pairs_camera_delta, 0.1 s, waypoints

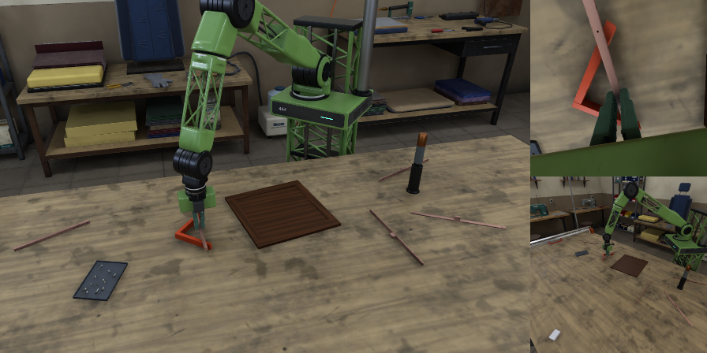R -209 167 1421, 1 86 50, 96 -15 24, 8. Base. Camera 874, -1 -87 -50

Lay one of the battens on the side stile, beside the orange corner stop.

position x=+0 y=-13 z=-8 rotation rx=+0.0 ry=-0.5 rz=-0.2 grip=-8 | base forward=+0 left=+0 turn_left=+0.0
